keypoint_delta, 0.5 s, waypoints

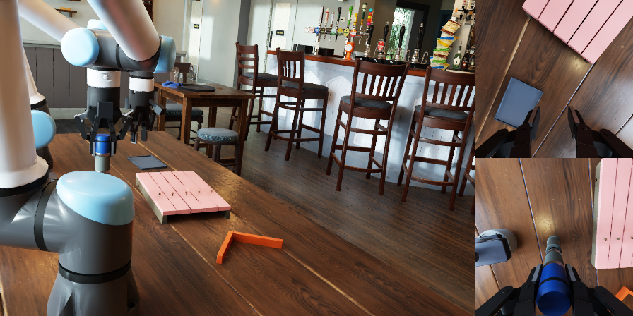R -303 297 1065, 0 100 0, 93 0 36, 35. L -289 350 1433, 0 100 0, -49 0 -87, 43. Camera 1239, 3 27 96, 100 -10 0

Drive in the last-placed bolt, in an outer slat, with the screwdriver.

R517406508533500513468500488 L500500500
